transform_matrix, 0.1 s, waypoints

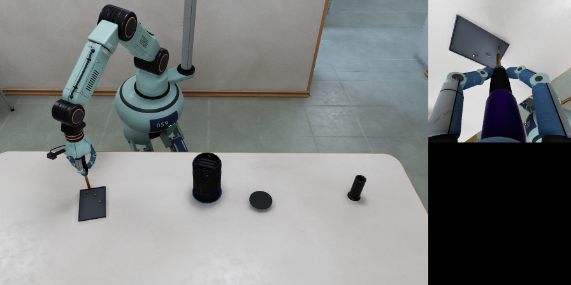R 293 -444 134, -3 -2 -100, -93 37 2, 22, tips 0 -20 146, 16 10 146, -15 9 146. Base. Camera 1341 -573 1109, -62 41 -66, 54 84 1
matrix: -0.372 -0.928 -0.030 0.293 -0.928 0.372 -0.019 -0.444 0.029 0.021 -0.999 0.134; gripper: 0.022; thumb: 0.000 -0.020 0.146; index: 0.016 0.010 0.146; middle: -0.015 0.009 0.146
base: 0.000 0.000 0.000

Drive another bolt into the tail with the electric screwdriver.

matrix: -0.366 -0.930 -0.035 0.293 -0.930 0.367 -0.020 -0.454 0.031 0.025 -0.999 0.129; gripper: 0.026; thumb: 0.000 0.013 0.125; index: -0.023 -0.014 0.110; middle: 0.022 -0.011 0.114
